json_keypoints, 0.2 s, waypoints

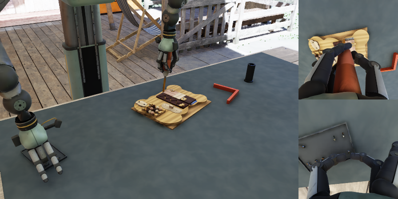R 573 -402 18, 10 12 -99, 99 7 11, 8, tips 0 -13 129, 23 103 129, 0 12 131, -23 101 130. L 377 232 143, 4 -5 -100, 0 100 -5, 27, tips 0 15 144, 23 0 146, 0 -30 147, -23 -1 146. Base. Camera 1332 -454 644, -74 45 -50, 52 85 0
{"right": {"points": [561.1, -416.2, 136.9, 559.7, -402.9, 16.9, 587.0, -400.9, 19.9], "thumb": [0.0, -13.5, 128.9], "index": [23.0, 102.6, 129.1], "middle": [0.0, 11.8, 130.8], "ring": [-23.0, 101.5, 130.3]}, "left": {"points": [372.0, 237.9, 263.0, 377.2, 255.0, 142.1, 377.2, 208.3, 144.5], "thumb": [0.0, 14.8, 143.9], "index": [23.0, -0.4, 145.7], "middle": [0.0, -29.6, 146.6], "ring": [-23.0, -1.1, 145.7]}, "base": [0.0, 0.0, 0.000]}

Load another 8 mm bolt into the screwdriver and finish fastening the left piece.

{"right": {"points": [560.8, -416.6, 136.9, 559.4, -403.1, 16.9, 586.9, -401.1, 20.0], "thumb": [0.0, -13.7, 129.0], "index": [23.0, 103.3, 128.5], "middle": [0.0, 11.5, 130.7], "ring": [-23.0, 103.2, 128.5]}, "left": {"points": [377.2, 217.7, 265.2, 379.9, 237.5, 145.8, 379.8, 205.5, 144.8], "thumb": [0.0, -2.1, 136.1], "index": [23.0, -0.7, 145.8], "middle": [0.0, -2.3, 137.4], "ring": [-23.0, -0.2, 145.6]}, "base": [0.0, 0.1, 0.000]}
